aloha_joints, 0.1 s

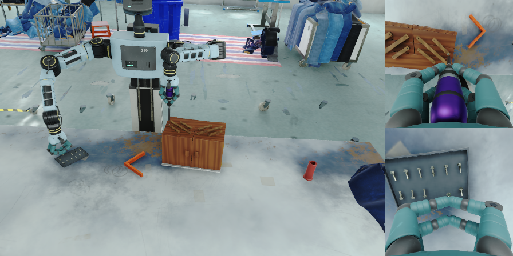R joints 75 57 -108 76 -88 53 -113, 506 -368 775, 8 8 -99, 68 -74 0, 0, tips 19 -5 108, 19 5 108, -19 6 108, -19 -6 108. L joints 116 49 -101 103 -71 95 -37, 459 198 1108, 0 -1 -100, -1 -100 1, 10, tips 18 13 130, 19 -13 130, -19 -7 130, -19 7 130. Torso joints 720. Base. Camera 1777 289 1832, -83 2 -56, -1 100 5
[2.031, 0.859, -1.758, 1.795, -1.239, 1.653, -0.651, 0.09, 0.018, 0.013, 0.130, 0.019, -0.013, 0.130, -0.019, -0.007, 0.130, -0.019, 0.007, 0.130, 1.315, 0.992, -1.893, 1.331, -1.538, 0.919, -1.981, 0.00, 0.019, -0.005, 0.108, 0.019, 0.005, 0.108, -0.019, 0.006, 0.108, -0.019, -0.006, 0.108, 0.720, 0.000, 0.000, 0.000]

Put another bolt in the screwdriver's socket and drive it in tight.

[2.010, 0.827, -1.731, 1.776, -1.191, 1.620, -0.625, 0.00, 0.017, -0.013, 0.114, 0.024, 0.028, 0.095, -0.012, 0.019, 0.113, -0.012, -0.021, 0.110, 1.340, 1.049, -1.872, 1.427, -1.522, 0.927, -2.003, 0.00, 0.019, -0.002, 0.106, 0.019, 0.002, 0.105, -0.019, 0.001, 0.104, -0.019, -0.001, 0.104, 0.720, 0.000, 0.000, 0.000]
